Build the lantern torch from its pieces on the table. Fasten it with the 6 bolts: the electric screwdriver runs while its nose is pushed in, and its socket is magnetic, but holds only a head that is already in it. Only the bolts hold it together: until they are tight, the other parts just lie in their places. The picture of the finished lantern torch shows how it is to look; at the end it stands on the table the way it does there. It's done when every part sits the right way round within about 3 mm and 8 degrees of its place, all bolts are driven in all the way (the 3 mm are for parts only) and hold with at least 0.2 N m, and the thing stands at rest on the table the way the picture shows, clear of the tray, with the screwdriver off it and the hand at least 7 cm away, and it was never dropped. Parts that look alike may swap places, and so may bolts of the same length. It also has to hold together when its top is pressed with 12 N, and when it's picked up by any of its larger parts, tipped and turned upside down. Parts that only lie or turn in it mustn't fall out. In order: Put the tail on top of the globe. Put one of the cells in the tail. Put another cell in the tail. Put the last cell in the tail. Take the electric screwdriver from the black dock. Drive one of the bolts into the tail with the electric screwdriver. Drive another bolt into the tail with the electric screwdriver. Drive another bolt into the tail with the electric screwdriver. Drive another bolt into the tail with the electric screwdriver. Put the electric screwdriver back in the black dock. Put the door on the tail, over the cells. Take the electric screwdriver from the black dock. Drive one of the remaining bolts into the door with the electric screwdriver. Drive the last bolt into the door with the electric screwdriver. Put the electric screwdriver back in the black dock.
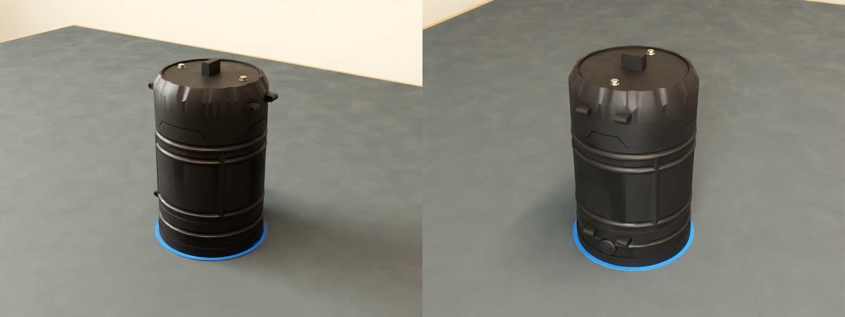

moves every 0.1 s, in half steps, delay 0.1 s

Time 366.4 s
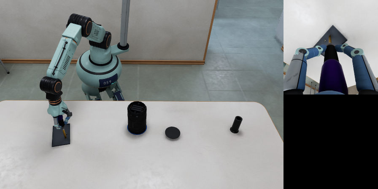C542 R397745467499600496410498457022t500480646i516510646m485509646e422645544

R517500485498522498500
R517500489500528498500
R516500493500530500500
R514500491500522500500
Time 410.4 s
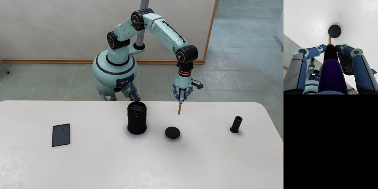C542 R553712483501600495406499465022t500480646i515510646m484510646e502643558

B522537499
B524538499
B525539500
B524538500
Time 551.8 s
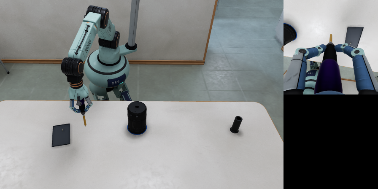C542 R429717469501600501404501527021t500480646i516509645m485508645e444637551

R579462515500486500500t503531481
R579462517502488500500t503531481
R575462517502488500500t503531481
R575464515502486498500t503531481
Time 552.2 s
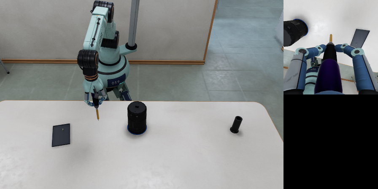C542 R446709472501600501402500518021t500480646i516509645m485508645e451632556

R577466517502486498500t503531481
R577468517500488500500t503531481
R577466517500488500500t503531481
R577468517502486498500t503531481
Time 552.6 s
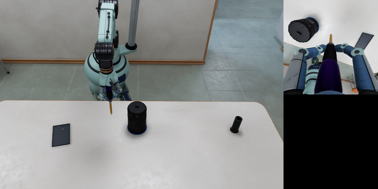C542 R463701476500600502400500508021t500480646i516509645m485508645e457629561

R581470517502484498500t503531481
R577476517502484498500t503531481
R569482517500484498500t503531481
R560490512500484500500t503531481
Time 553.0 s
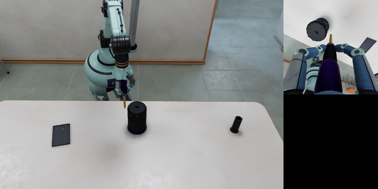C542 R480696480501600503400501496021t500480646i516509645m485508645e463629563

R550496510502484500500t503531481
R536502505502486498500t503531480
R526506503500488498500t503531480
R516508503500492498500t503531481
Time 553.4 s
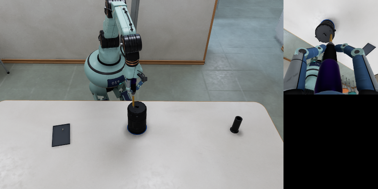C542 R489695481500600504401501485021t500480646i516509645m485508645e466629563

R510506502t503531481
R504504502500498500500t503531481
Rt503531481
R500498500t503531480m531481474
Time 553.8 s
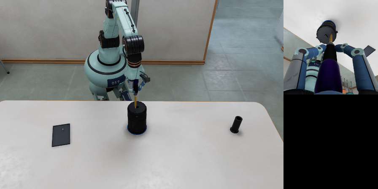C542 R492697482501600504402501481021t500480646i516509645m485508645e467630563

Rt503531480
Rt503531481
Rt503531481i463475466
Rt503531481
Rt503531481
Rt503531480
Rt503531480
Rt503531480
Rt503531481
Rt503531481
Rt503531481
R498500500t503531481
R496502496t503531481
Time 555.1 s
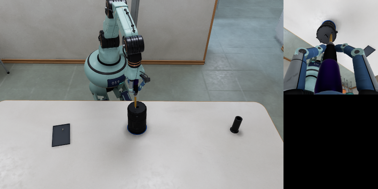C542 R492697482501600504402501481021t500480646i516509645m485508645e467630563

R498506496t503531481
R500508498t503531481
R500508500t503531481
R500508500t503531481
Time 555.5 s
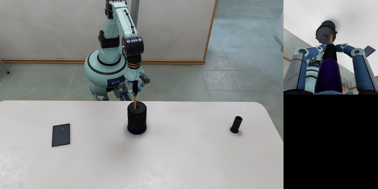C542 R491699481501600504402501481021t500480646i516509645m485508645e467630562

R500508500t503531481
R500508500t503531481
R500510502t503531481
R500510502t503531481
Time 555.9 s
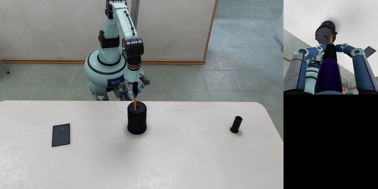C542 R491701481501600504402501481021t500480646i516509645m485508645e467630562

R500508500t503531481
R500506500t503531481
R500506500t503531481
R500498500t503531481i464475466
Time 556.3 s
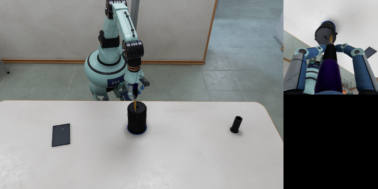C542 R491703481501600503402501481021t500480646i516509645m485508645e467630562

Rt503531481
Rt503531481
Rt503531481
Rt503531481
Rt503531481
Rt503531481
R500500500t503531481
R500508500t503531481
